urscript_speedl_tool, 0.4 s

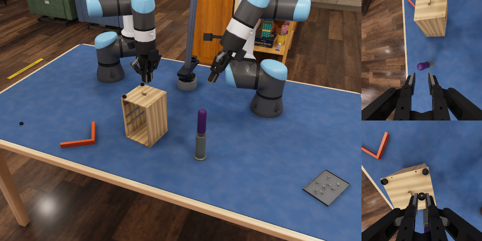R -126 587 1085, -1 100 0, 72 1 69, 15. L 113 514 952, -43 89 -16, 40 35 85, 28. Camera 845, 0 59 81, 100 0 0

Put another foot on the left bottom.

speedl(in_tool([-0.116, 0.073, 0.044, 0.00, 0.00, 0.00]), a=5) # right
rq_move(231) # right
speedl(in_tool([0.000, 0.000, 0.000, 0.00, 0.00, 0.00]), a=5) # left
rq_move(173) # left
